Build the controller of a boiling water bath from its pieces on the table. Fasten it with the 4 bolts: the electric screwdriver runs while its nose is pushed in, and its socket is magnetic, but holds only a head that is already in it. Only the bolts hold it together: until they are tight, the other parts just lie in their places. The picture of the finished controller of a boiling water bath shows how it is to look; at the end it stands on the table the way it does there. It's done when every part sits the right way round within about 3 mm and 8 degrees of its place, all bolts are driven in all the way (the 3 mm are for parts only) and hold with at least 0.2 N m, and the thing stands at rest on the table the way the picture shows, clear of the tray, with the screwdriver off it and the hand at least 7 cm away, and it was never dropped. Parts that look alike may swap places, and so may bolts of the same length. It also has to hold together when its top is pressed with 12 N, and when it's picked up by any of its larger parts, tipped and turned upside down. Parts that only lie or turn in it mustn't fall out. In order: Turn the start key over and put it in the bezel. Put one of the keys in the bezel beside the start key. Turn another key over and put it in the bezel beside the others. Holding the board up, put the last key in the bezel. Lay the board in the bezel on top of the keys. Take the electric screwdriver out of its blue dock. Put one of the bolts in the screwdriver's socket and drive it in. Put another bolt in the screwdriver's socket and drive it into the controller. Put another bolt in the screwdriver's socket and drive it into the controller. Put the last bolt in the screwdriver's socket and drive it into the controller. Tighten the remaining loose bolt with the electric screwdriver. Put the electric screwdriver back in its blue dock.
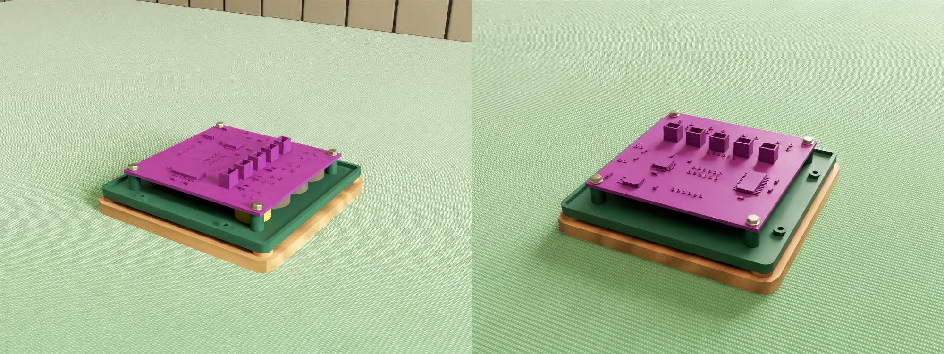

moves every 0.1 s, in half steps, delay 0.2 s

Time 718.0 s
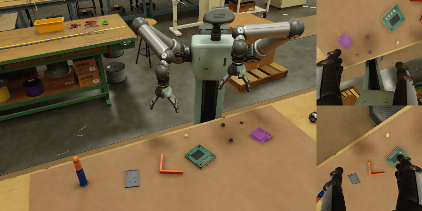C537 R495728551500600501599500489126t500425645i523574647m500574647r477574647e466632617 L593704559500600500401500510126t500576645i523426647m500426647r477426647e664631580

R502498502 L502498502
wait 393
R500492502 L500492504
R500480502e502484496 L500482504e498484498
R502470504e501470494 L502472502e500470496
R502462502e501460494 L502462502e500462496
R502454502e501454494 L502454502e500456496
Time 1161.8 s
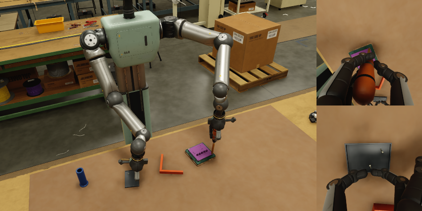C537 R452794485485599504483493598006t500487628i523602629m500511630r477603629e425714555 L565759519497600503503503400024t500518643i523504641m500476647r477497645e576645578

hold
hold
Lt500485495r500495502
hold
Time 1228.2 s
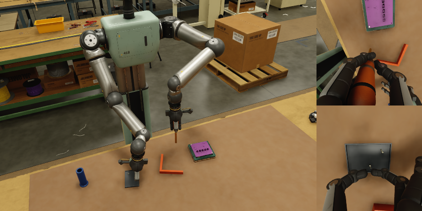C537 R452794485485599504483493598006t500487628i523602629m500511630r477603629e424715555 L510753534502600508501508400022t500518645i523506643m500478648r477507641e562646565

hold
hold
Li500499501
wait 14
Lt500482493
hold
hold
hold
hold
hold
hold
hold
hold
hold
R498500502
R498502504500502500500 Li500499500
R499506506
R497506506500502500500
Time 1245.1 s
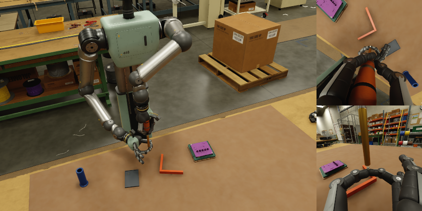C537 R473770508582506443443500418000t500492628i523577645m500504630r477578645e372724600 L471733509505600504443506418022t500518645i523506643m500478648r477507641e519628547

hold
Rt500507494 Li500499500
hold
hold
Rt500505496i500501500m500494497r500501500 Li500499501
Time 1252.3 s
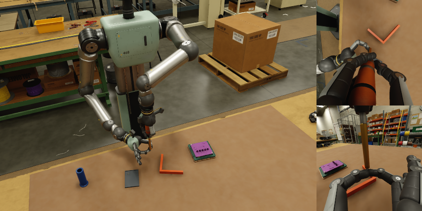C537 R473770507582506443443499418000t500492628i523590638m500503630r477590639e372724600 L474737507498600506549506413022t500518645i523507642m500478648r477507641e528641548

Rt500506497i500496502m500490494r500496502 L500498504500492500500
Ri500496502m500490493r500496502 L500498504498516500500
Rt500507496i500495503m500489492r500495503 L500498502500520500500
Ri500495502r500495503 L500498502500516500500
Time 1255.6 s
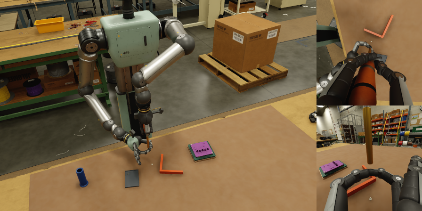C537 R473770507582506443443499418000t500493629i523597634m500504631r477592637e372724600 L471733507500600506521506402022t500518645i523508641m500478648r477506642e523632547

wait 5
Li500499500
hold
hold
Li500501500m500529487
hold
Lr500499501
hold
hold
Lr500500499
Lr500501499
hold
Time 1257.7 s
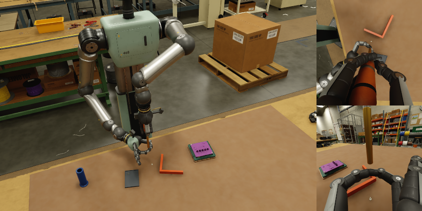C537 R473770507582506443443499418000t500493629i523597634m500504631r477593636e372724600 L471733507500600506521506402022t500518645i523508641m500478648r477505643e523632547

Lt500482493i500502500m500530487r500501499
hold
hold
Lt500481492
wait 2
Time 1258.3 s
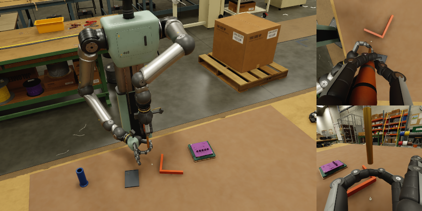C537 R473770507582506443443499418000t500493629i523597634m500504631r477593636e372724600 L471733507500600506521506402022t500518645i523509641m500479648r477506642e523632547

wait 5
Lr500500501
hold
hold
Li500500499
Lr500501499
Li500499500
Li500499501
hold
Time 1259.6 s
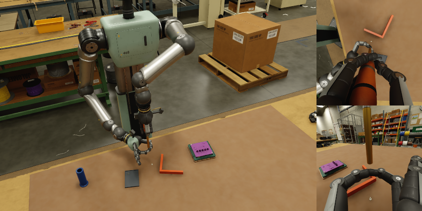C537 R473770507582506443443499418000t500493629i523597634m500504631r477593636e372724600 L471733507500600506521506402022t500518645i523509641m500479648r477506643e523632547

Lr500499500
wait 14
Lr500499501
hold
hold
hold
Lr500501500
hold
hold
Li500501499
Li500502499
Li500501499
hold
Li500499500r500500499
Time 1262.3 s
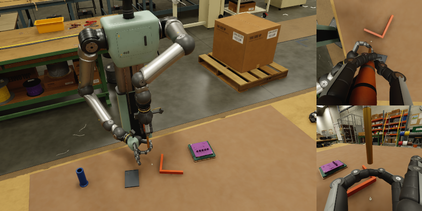C537 R473770507582506443443499418000t500493629i523597634m500504631r477593636e372724600 L471733507500600506521506402022t500518645i523509641m500479648r477506643e523632547

Li500499501
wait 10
Li500499501
Lr500500501
hold
hold
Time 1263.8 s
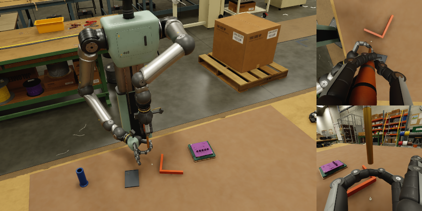C537 R473770507582506443443499418000t500493629i523597634m500504631r477593636e372724600 L471733507500600506521506402022t500518645i523508642m500478648r477505642e523632547

Li500502498
hold
hold
Lr500501499
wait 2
Li500500501
Lr500499500
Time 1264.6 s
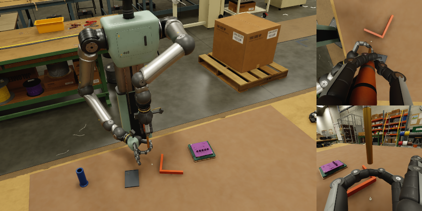C537 R473770507582506443443499418000t500493629i523597634m500504631r477593636e372724600 L471733507500600506521506402022t500518645i523509641m500479648r477506642e523632547

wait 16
Li500499500
hold
hold
hold
hold
hold
hold
hold
hold
hold
hold
Lr500499501
hold
hold
Li500502499
Lr500501500
hold
L502496504
R495500509 L502482504
R486504516 L502466504i500499500
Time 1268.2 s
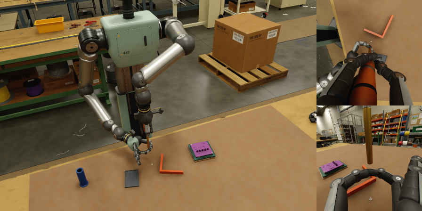C537 R473770507582506443443499418000t500493629i523597634m500504631r477593636e372724600 L471733507500600506521506402022t500518645i523509641m500479648r477505643e523632547

R472500523 L516470516
R467492528500498502500 L536488532
R476484521504498516500 L557506544i500501500
R493478509510498535500 L572518553e575502524
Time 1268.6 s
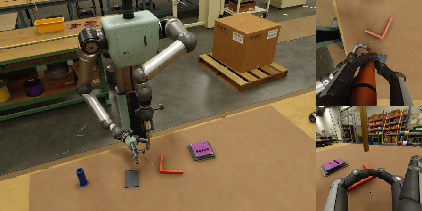C537 R469770511582506443443499418000t500493629i523597634m500504631r477593636e369723602 L474728509500600506521506402022t500518645i523508641m500479648r477505643e525630548

R506482501513496549500t500500499i500501499m500499499r500502499 L579524558
R514494497516494557500t500497500i500503497m500503499r500506496 L579524560r500501499
R517506492518490558500t500495500i500504497m500507499r500508494 L579524560
R521518492521488560500t500495501m500507500r500507494 L579526558500502502500
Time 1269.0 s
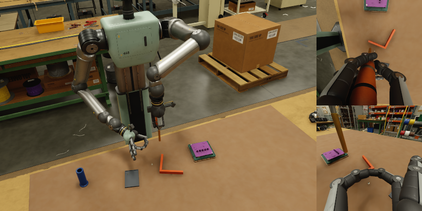C537 R468768512578533446446490416000t500492628i523597634m500504631r477595636e361720604 L489733520500600506521506402022t500518645i523509641m500479648r477505643e542630553

R521524490521486560500i500503498 L570530553m500530487e565510541
R521526490522484558500t500498500i500504496 L559534548500500500500r500499500
R519526490524484558500i500504496 L544534536r500502498
R519526488524482558500 L527536525
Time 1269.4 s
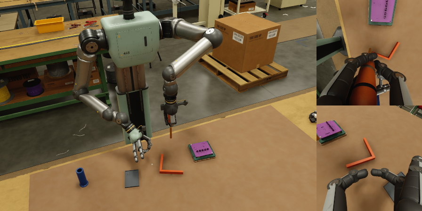C537 R472773510559571461461482410006t500488629i523599633m500511631r477602630e366723590 L505740532499600506520506402022t500518645i523509641m500479648r477506642e558633562

R517526490526480556500e654506439 L516538516
R515526492525482550500 L509538511r500501500
R518526498522484538500 L503538508r500500501
R514532500515490525500 L501540506
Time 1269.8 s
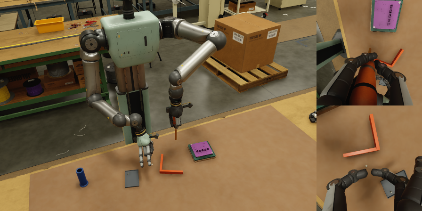C537 R475779508528594481480487403007t500487629i523602629m500512631r477603629e390726573 L511748536499600506521506402022t500518645i523509641m500479648r477507641e564637566

R510538503507496511500 L496538502
R506544501 L496538502i500499500
R500540502 L496538502r500500499
R496532502 L498540502
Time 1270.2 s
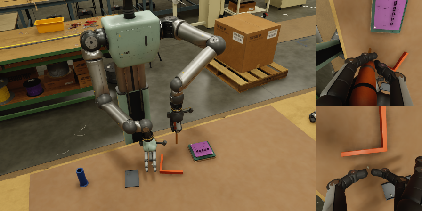C537 R478787507514599492488493401007t500487629i523602629m500512631r477603629e406723566 L511758537499600506521506402022t500518645i523509641m500479648r477507642e563643565

R498516502 L498534502
R498504502 L500528504r500499500
L500514504r500499501
R498498502
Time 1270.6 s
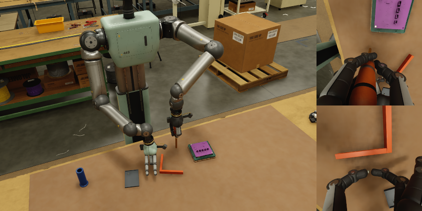C537 R478793507514599492488493401007t500487629i523602629m500512631r477603629e403723563 L511767537499600506521506402022t500518645i523508641m500479648r477507641e561649564

hold
Li500501499
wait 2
Li500501500
hold
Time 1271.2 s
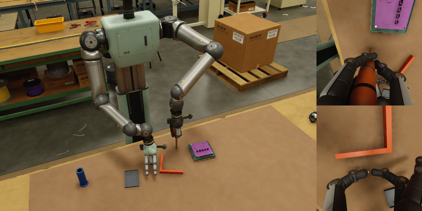C537 R478793507514599492488493401007t500487629i523602629m500512631r477603629e402723563 L511768537499600506521506402022t500518645i523509641m500479648r477507642e561651565

hold
hold
hold
hold
hold
Li500499500
hold
hold
hold
Li500501500
hold
Lr500499501
hold
hold
Lr500501500
hold
hold
hold
hold
hold
Li500499500
hold
hold
hold
Li500501500
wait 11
Li500499500r500500499
hold
hold
hold
Lr500499501
Li500500501
hold
Li500502500
Li500502498r500501499
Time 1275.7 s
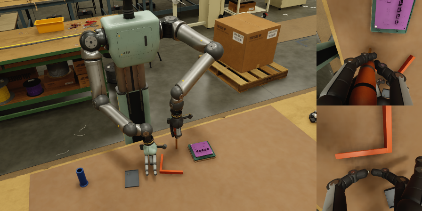C537 R478793507514599492488493401007t500487629i523602629m500512631r477603629e402723563 L511768537499600506521506402022t500518645i523508642m500479648r477506642e561651565

hold
Li500500499
Li500499501
hold
Lr500499500
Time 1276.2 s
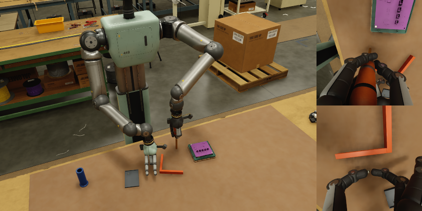C537 R478793507514599492488493401007t500487629i523602629m500512631r477603629e402723563 L511768537499600506521506402022t500518645i523509641m500479648r477507641e561651565

hold
Lr500499501
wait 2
Lr500501499
L498498500
L500500500i500499500
L500504502r500499501
L500506502498500502500
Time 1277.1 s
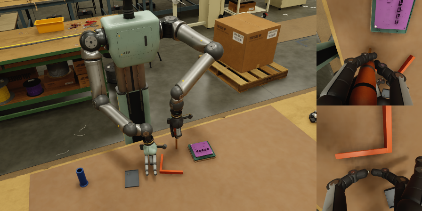C537 R478793507514599492488493401007t500487629i523602629m500512631r477603629e402723563 L511768537499600506521506402022t500518645i523509642m500479648r477506641e561651564

L498504502i500499501
Li500502499
hold
hold
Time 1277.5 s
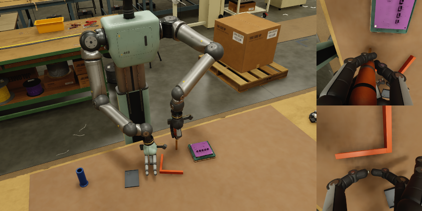C537 R478793507514599492488493401007t500487629i523602629m500512631r477603629e402723563 L512770537498600505520506402022t500518645i523508642m500479648r477506642e562652565

Lr500501500
hold
Lt500482493i500499501m500527489r500499500
Lt500487495i500496502m500522492r500496501
Lt500491497i500494504m500519495r500494503
Lt500494498i500494503m500516496r500493504
Lt500496498i500495502m500515496
Lt500496498i500496501m500514496r500497501
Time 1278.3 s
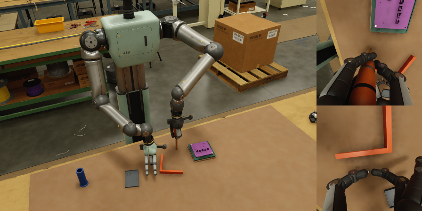C537 R478793507514599492488493401007t500487629i523602629m500512631r477603629e402723563 L511770537498600505520506402022t500518645i523507642m500478648r477504643e562652565

Lt500496498i500497501m500512497r500498500
hold
Lt500496499i500498501m500510498
Lr500499501
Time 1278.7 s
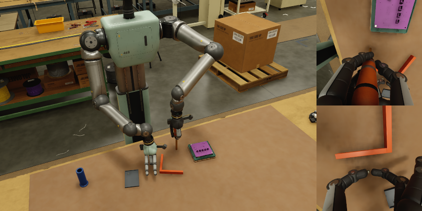C537 R478793507514599492488493401007t500487629i523602629m500512631r477603629e402723563 L511769537498600505520506402023t500521646i523501645m500480648r477498646e562652565

L500496502m500509498r500499501
hold
L500494500
L498492500
L498492502
L498490502r500499500
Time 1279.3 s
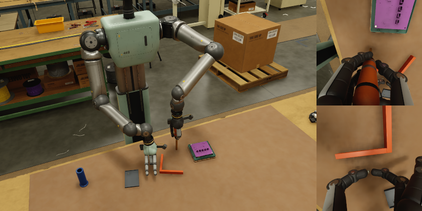C537 R478793507514599492488493401007t500487629i523602629m500512631r477603629e402723563 L512769537498600505521506402024t500522646i523499646m500480649r477497647e562651565

L498490502
L498492502
L498492502
hold
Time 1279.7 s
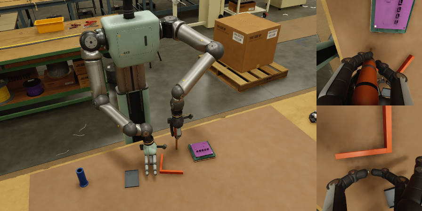C537 R478793507514599492488493401007t500487629i523602629m500512631r477603629e402723563 L512768537498600505521506402024t500522646i523499646m500480649r477496647e562651565

hold
hold
Lt500496499
hold
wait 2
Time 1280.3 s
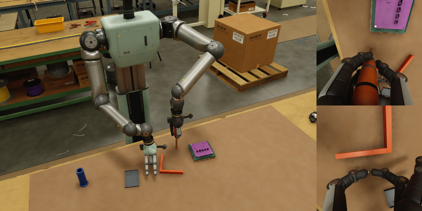C537 R478793507514599492488493401007t500487629i523602629m500512631r477603629e402723563 L511767537498600505521506402024t500522646i523499646m500481649r477496647e562650565

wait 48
Lt500489496i500502499m500512496r500503498
Lt500481492i500506497m500516494r500507496
Lt500473488i500510495m500521492r500511495
Lm500523491r500509496
Lm500525490
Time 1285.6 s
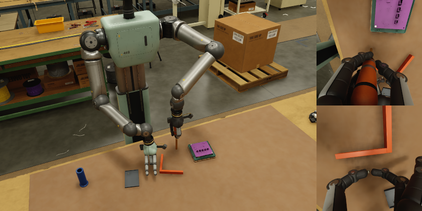C537 R478793507514599492488493401007t500487629i523602629m500512631r477603629e402723563 L511767537498600505520506402023t500521645i523501645m500480649r477499645e562650565

Lt500478490m500527489
Lm500528489
Li500501500
hold
hold
hold
Lt500479490i500499500
Lm500528488
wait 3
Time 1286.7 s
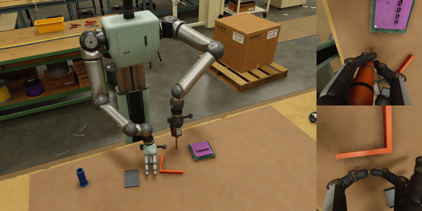C537 R478793507514599492488493401007t500487629i523602629m500512631r477603629e402723563 L511767537498600505520506402022t500518645i523507643m500478649r477507641e562650565

Lm500529488
Li500500501
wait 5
Lt500479491
hold
Lm500529487
R498506502t500504500m500496500 Li500499500
R494516503t500505500m500495500
R492520503m500495500
R494518503t500504500m500495500 Lm500530487
R494512503t500499500m500499499
